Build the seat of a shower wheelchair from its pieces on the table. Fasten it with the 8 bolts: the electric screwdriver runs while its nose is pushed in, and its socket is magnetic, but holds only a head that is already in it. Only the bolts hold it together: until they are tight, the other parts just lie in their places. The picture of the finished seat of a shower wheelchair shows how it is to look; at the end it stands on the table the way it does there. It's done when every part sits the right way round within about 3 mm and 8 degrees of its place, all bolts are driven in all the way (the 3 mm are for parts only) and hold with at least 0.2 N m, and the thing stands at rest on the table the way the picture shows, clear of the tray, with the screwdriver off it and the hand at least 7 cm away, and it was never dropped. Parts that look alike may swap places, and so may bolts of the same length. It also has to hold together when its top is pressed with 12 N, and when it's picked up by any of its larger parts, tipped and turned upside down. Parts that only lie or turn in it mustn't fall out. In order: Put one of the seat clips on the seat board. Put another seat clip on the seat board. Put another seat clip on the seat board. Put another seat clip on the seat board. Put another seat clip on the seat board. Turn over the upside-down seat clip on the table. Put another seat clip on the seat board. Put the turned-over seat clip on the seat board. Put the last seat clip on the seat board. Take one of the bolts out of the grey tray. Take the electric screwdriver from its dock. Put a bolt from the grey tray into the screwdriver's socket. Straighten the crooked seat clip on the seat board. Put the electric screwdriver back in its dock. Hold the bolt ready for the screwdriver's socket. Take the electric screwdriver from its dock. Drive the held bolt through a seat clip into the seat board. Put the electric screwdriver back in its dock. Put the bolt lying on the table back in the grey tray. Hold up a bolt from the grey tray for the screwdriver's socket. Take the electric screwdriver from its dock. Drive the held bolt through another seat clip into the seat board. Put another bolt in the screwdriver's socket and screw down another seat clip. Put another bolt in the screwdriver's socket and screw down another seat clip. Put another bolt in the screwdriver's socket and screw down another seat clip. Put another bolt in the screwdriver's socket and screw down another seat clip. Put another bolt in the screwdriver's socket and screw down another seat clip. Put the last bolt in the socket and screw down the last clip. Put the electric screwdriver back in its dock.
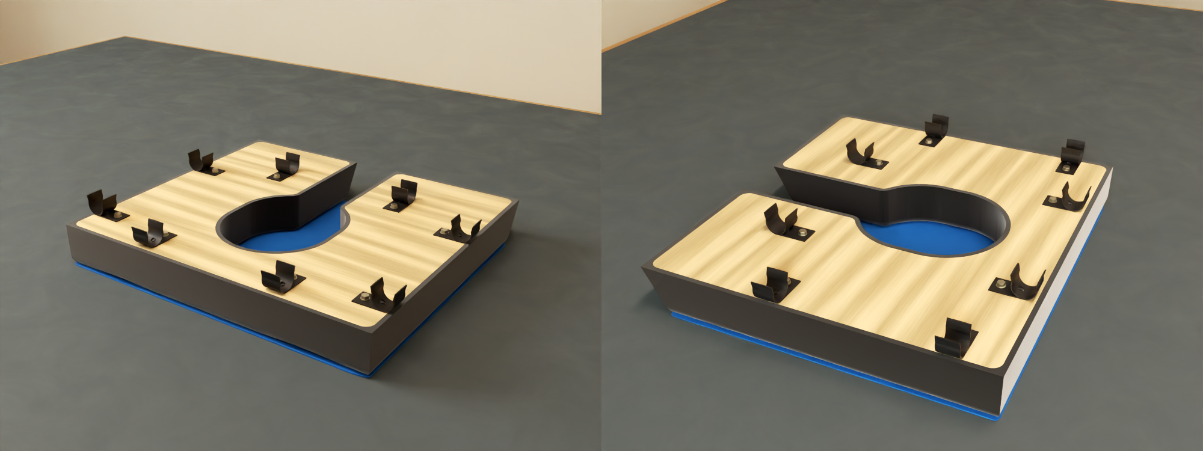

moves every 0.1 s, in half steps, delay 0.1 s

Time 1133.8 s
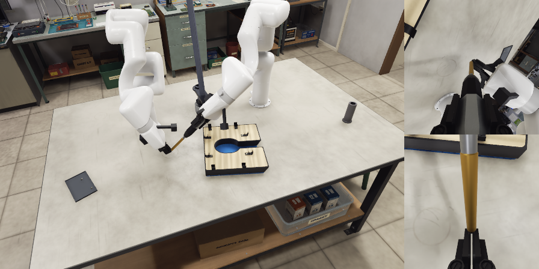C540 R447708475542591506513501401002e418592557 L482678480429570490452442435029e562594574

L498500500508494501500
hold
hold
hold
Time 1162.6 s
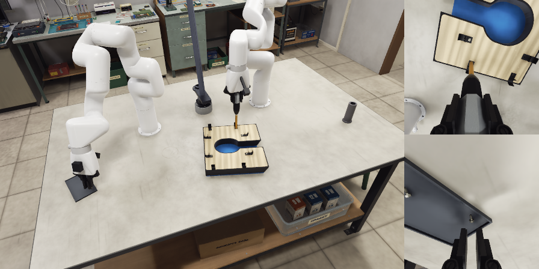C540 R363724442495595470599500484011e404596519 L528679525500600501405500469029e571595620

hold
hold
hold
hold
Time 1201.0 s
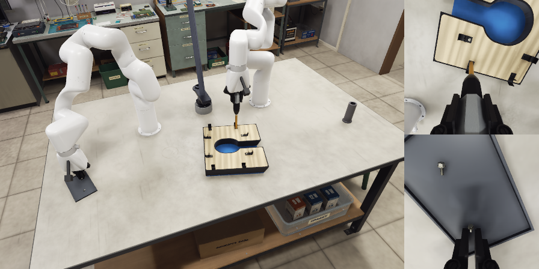C540 R348728462499600506401500489008e393597521 L528679525500600501405500469029e571595620

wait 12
R500502500
hold
hold
hold
hold
R500502498
hold
R500504498
hold
hold
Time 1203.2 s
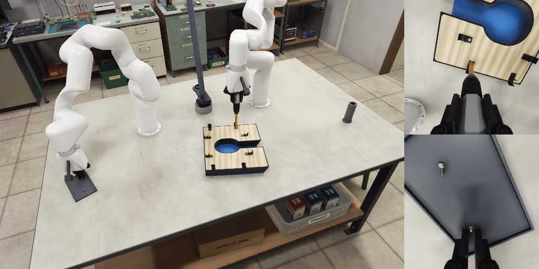C540 R348728462499600506401500489007e393597521 L528679525500600501405500469029e571595620

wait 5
R500504500500500500497
hold
hold
R500504498500500500504
hold
R500504500500500500509
hold
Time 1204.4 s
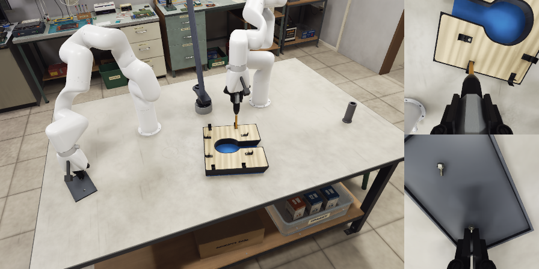C540 R348728462499600505401500489002e393597521 L528679525500600501405500469029e571595620

R500502500500500500490
hold
hold
hold
hold
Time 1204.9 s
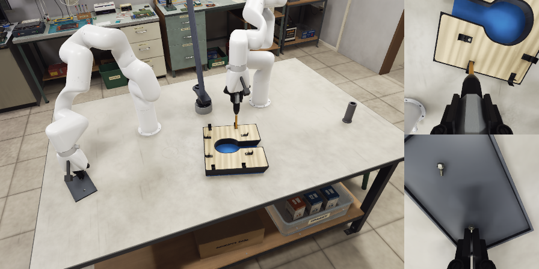C540 R348728462499600505401500489002e393597521 L528679525500600501405500469029e571595620

hold
hold
hold
hold
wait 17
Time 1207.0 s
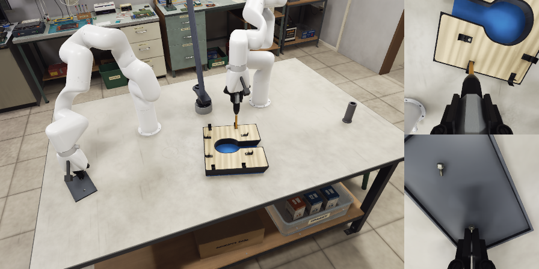C540 R348728461499600505401500489002e393597521 L528679525500600501405500469029e571595620

hold
hold
hold
hold
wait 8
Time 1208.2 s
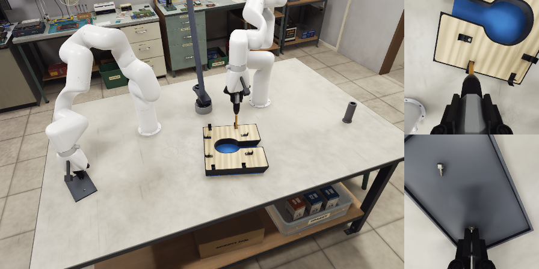C540 R348728461499600505401500489002e393597521 L528679525500600501405500469029e571595620

R502494500 L502500502
R504480503500498500500 L502492502
R516466500498490500500 L500478502
R536458501494478497500 L498462502
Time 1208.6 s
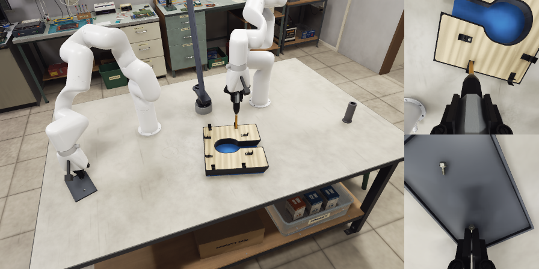C540 R348725462499600505401500488002e396596524 L528678525499600501405499469029e571595621

R556456504490470497500 L493444493500502502500
R561454508488466496500 L485440480495506507500
R567462509488464496500 L471448464488512515500
R575470510489462494500 L454460449483516520500
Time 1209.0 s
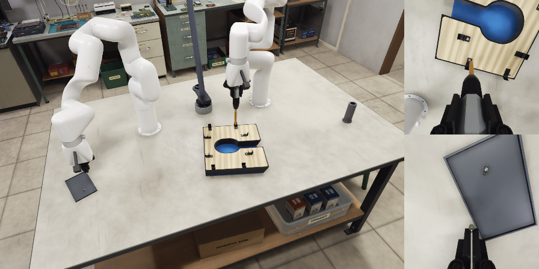C540 R359717463501600499406500467002e407591534 L526668523496600499404496472029e572595621

R577480512491462495500 L448478438482520526500
R577486510491464493500 L448486434482520528500
R582490509491464493500 L451490433482522530500
R580490509491464493500 L450492435482522530500
